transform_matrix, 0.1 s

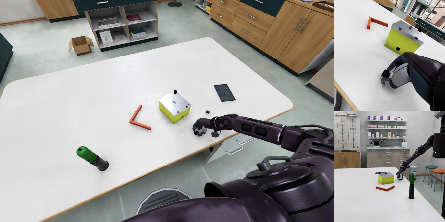R 388 -280 772, -11 27 -96, 94 35 -1, 11, tips 13 22 104, 13 56 105, 5 36 62, -8 34 55, -18 32 49. Base. Head -18 54. Camera 120 -26 1425, 56 -18 -81, -31 -95 0
matrix: -0.337 0.935 -0.106 0.388 0.897 0.353 0.267 -0.280 0.287 -0.005 -0.958 0.772; gripper: 0.011; thumb: 0.013 0.022 0.104; index: 0.013 0.056 0.105; middle: 0.005 0.036 0.062; ring: -0.008 0.034 0.055; little: -0.018 0.032 0.049
base: 0.000 0.000 0.000
head: -0.316 0.941

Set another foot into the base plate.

matrix: -0.311 0.937 -0.158 0.388 0.834 0.349 0.427 -0.280 0.455 0.001 -0.890 0.771; gripper: 0.012; thumb: 0.013 0.022 0.105; ring: -0.008 0.034 0.054
